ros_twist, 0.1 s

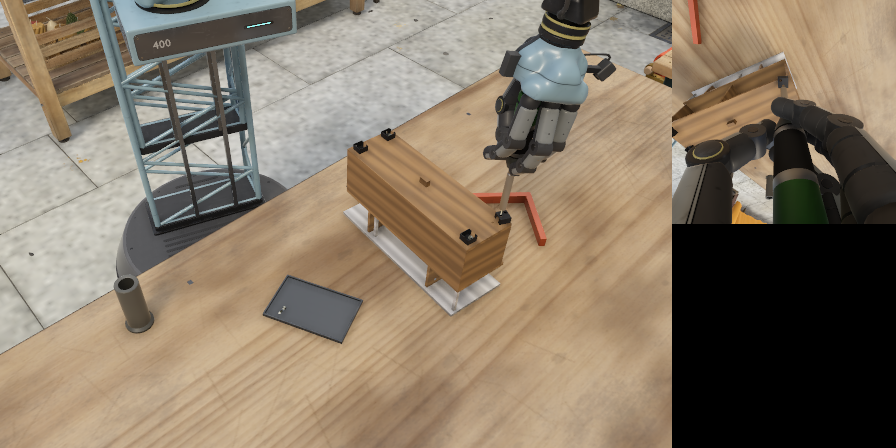R 805 338 1060, 2 -20 -98, 98 -21 6, 21, tips 0 -19 176, 30 -5 174, 0 25 179, -30 -7 174. Base. Camera 1377 -184 1638, -65 28 -71, 39 92 0

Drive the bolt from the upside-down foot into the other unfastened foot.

twist: {linear: {x: 0.001, y: 0.002, z: 0.013}, angular: {x: 0.00, y: 0.00, z: 0.00}}
gripper: {position: 0.006}
thumb: {thumb_x: 0.000, thumb_y: 0.000, thumb_z: 0.000}
index: {index_x: 0.000, index_y: 0.000, index_z: 0.000}
middle: {middle_x: 0.000, middle_y: 0.000, middle_z: 0.000}
ring: {ring_x: 0.000, ring_y: 0.000, ring_z: 0.000}
cmd_vel: {linear: {x: 0.000, y: 0.000}, angular: {z: 0.00}}
